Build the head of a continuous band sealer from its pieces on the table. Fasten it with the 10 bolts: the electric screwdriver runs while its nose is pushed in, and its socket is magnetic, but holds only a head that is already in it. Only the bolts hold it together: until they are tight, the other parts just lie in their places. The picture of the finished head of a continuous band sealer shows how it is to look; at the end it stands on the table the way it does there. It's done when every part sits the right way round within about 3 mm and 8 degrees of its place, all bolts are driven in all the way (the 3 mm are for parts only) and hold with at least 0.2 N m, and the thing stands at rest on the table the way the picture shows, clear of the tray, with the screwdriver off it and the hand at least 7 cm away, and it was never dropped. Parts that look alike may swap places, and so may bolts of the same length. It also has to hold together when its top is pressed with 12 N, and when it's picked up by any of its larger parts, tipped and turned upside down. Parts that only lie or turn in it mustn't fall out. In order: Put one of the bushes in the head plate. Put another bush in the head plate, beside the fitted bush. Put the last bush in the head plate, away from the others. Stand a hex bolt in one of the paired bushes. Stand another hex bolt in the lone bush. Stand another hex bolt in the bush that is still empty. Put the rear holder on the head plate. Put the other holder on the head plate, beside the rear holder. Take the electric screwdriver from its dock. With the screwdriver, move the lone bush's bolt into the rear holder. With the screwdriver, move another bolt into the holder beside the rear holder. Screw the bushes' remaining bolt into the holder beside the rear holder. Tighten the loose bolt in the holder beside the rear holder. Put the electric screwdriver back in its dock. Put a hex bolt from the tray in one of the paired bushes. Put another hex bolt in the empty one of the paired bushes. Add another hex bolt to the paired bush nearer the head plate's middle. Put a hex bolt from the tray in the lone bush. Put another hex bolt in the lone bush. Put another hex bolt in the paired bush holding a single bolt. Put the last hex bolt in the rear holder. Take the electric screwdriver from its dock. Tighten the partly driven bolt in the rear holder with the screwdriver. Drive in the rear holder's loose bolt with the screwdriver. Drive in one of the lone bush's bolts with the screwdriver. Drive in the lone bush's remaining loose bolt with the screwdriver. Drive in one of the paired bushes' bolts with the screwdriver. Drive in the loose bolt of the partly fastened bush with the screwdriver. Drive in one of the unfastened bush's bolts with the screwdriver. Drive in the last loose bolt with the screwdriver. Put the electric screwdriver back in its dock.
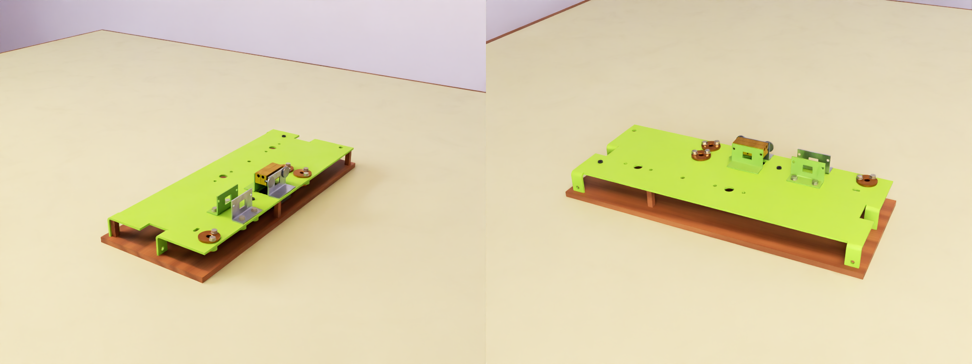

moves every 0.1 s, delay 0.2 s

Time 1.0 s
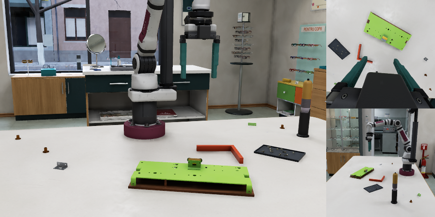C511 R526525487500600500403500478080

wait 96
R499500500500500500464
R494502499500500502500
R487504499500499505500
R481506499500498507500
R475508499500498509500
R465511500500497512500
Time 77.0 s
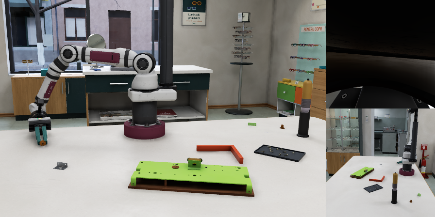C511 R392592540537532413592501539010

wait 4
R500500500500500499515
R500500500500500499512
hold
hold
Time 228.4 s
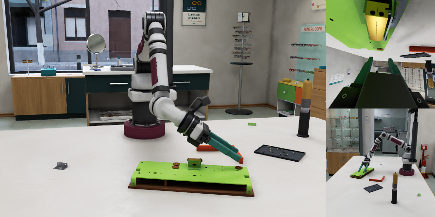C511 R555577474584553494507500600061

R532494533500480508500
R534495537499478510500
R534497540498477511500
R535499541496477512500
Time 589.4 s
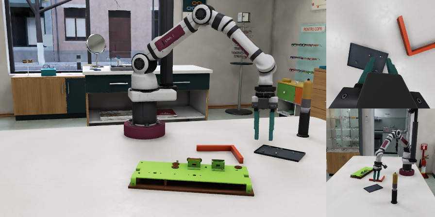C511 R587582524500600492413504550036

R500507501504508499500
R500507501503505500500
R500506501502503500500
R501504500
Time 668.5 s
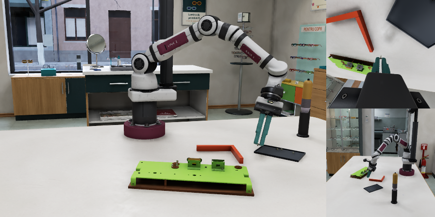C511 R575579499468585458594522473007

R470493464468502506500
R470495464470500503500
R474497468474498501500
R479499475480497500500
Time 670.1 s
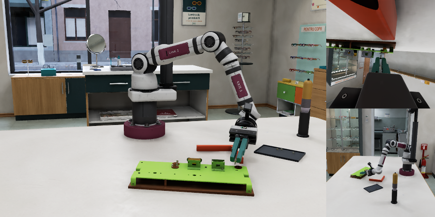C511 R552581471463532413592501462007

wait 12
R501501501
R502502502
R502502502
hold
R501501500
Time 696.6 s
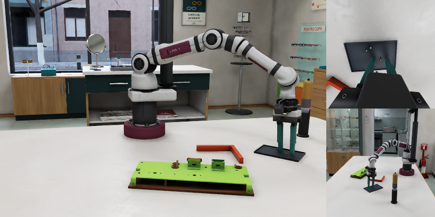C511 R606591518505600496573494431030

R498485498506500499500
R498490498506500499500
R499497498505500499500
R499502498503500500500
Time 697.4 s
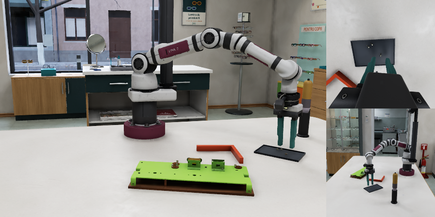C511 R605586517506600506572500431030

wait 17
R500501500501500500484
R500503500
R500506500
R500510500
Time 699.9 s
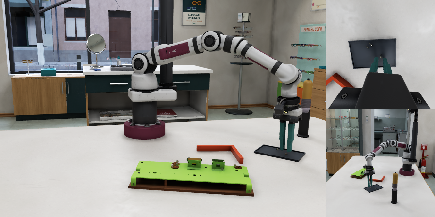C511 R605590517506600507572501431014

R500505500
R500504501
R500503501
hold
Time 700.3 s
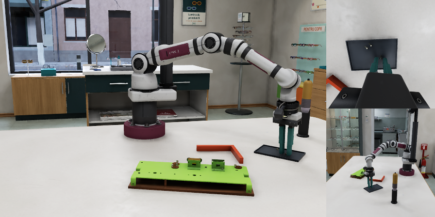C511 R605593517506600507573500431014

R500501500
R500502500
R500502500500500500487
hold
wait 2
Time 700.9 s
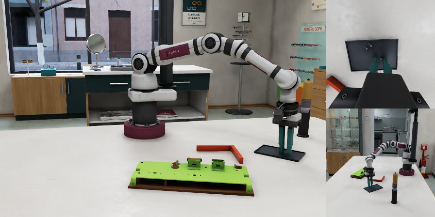C511 R605593517506600507573500431014

hold
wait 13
R500501500
R499500500499500501500
R498498499
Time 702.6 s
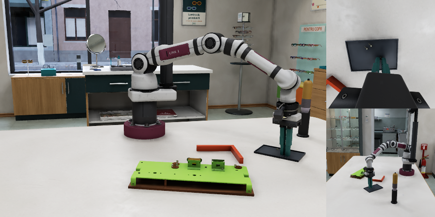C511 R605593517506600507573500431006

R498496498499500501500
R497493497499500501500
R495492495497500503500
R490489491493500506500
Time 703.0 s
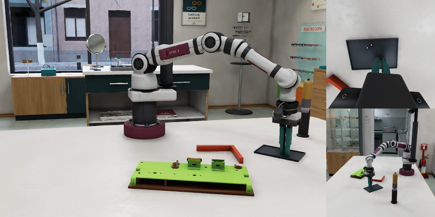C511 R604592517505600506573500431006

R483486484489499509500
R473485475483499513500
R465485468477499517500
R461486464474498519500
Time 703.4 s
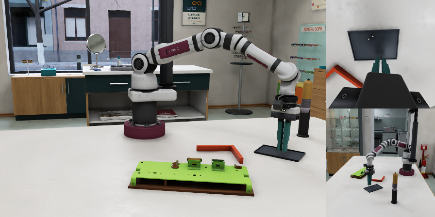C511 R597587510494599491573498432007

R460487464473497520500
R460489466473496520500
R461490469473495520500
R463491469474494519500
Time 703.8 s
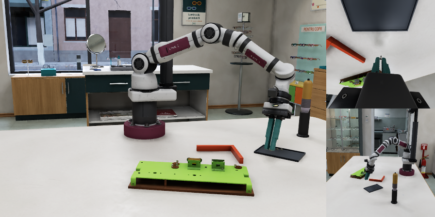C511 R581582496470585456577494437007

R464491469475492518500
R465492469477490518500
R468493472480490516500
R474496477484491513500
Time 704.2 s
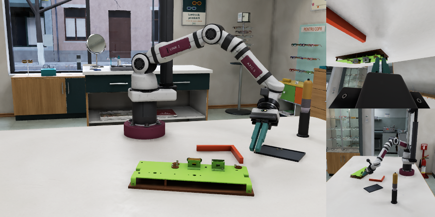C511 R566578483459555427585494448007

R481499483489492509500
R487503488492494507500
R491506492495496504500
R494508495497497502500
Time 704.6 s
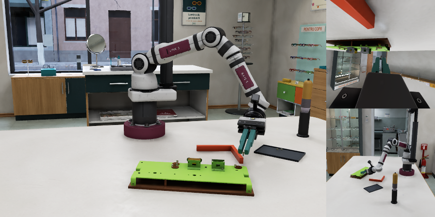C511 R557577475462536415591499459007

R497508497499498501500
R499507499500499501500
R500506499
R499504500
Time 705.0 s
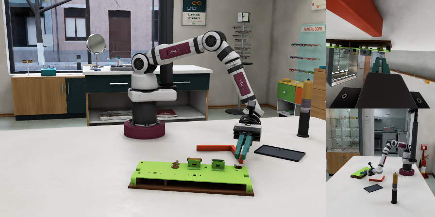C511 R556581474464533413592500461007

R499503500
R500502500
hold
hold
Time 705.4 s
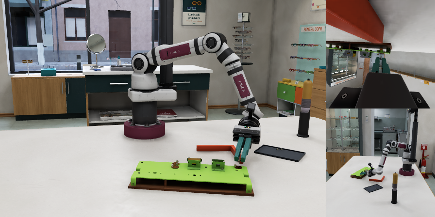C511 R555582474464533413592500462007

R500500500
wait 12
R500501499
R501502499
R500502500
R500502500
R500502500
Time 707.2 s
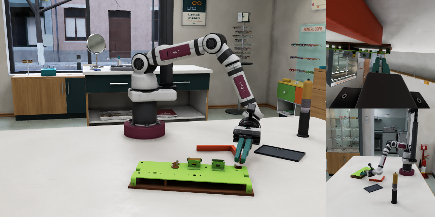C511 R556582473464533413592500462007

R500502500
R500502500
R500502500
hold
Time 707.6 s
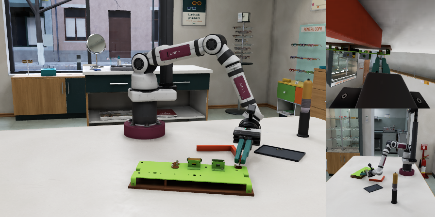C511 R556583473464533413592500462007

R500503500
R500504500500500500500
R500500500
hold
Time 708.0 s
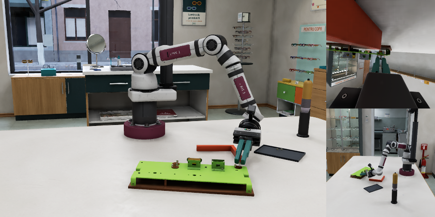C511 R556583473464532412592500462007

hold
hold
hold
hold
hold
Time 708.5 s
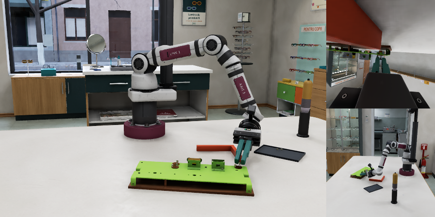C511 R556583473464532413592500462007

hold
hold
R499500500
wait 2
R500500499
hold
R501500500
R501500501
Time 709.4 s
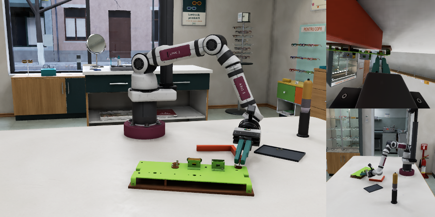C511 R555583473464532413592500462007

hold
R500500501
hold
R499500500
hold
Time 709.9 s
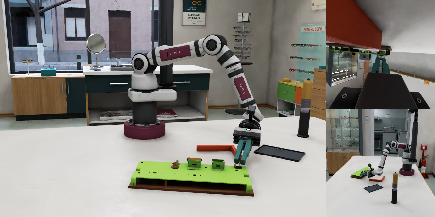C511 R556583474464532413592500462007

hold
hold
R500500499
hold
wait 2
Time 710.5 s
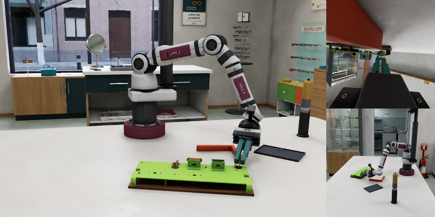C511 R555583473464532413592500462007

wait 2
R501500501
hold
R501500501
R500500501
R499500501
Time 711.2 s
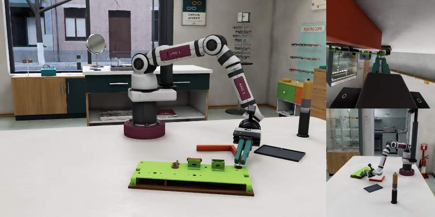C511 R556584474464532413592500462007

R498500500
R499500498
hold
R500500498
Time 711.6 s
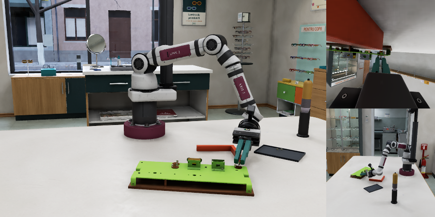C511 R555583473464532413592500462007

R501500499
hold
R502501501
hold
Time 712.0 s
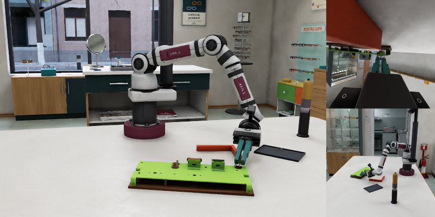C511 R555584473464532413592500462007

R500501501
hold
hold
hold
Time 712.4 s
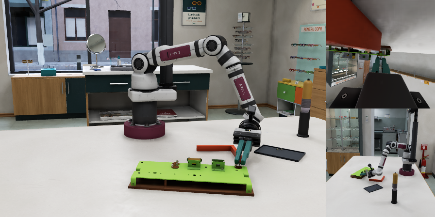C511 R556584473464532413592500462007

hold
hold
hold
hold
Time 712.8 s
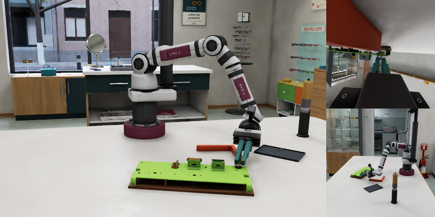C511 R556584473464532413592500462007

R500499500
hold
R499500500
R499502500
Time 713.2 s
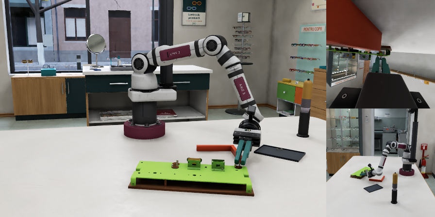C511 R556584473464532413592500462007

hold
R500502501
hold
hold
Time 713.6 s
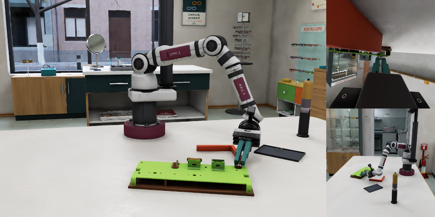C511 R555584473464532413592500462007

R500500500
hold
hold
hold
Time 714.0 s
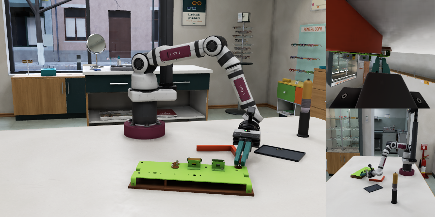C511 R555585473464532413592500462007

hold
R501501500
R502501501
R501501501
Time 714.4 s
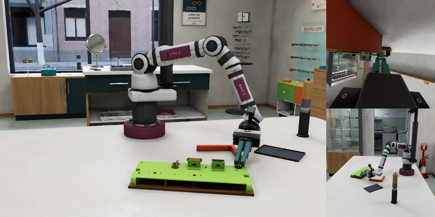C511 R555585473464532413592500462007

R500500502
hold
R500500501
R500500500
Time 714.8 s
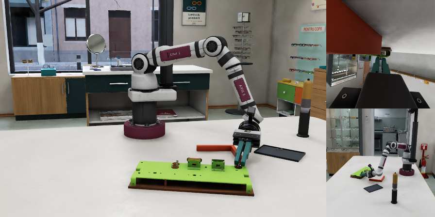C511 R555585473464532412592500462007

R501500499
R501500500
hold
hold
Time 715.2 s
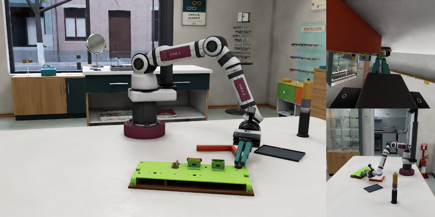C511 R556585473464532413592500461007

hold
hold
hold
hold
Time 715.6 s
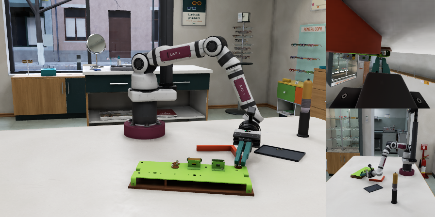C511 R556585473464532413592500462007

hold
hold
R500500501500500500514
R500500500500500500505
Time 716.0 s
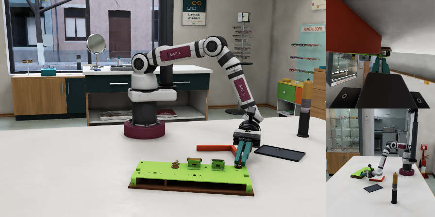C511 R556585473464532413592500462007

hold
R499500500
hold
hold
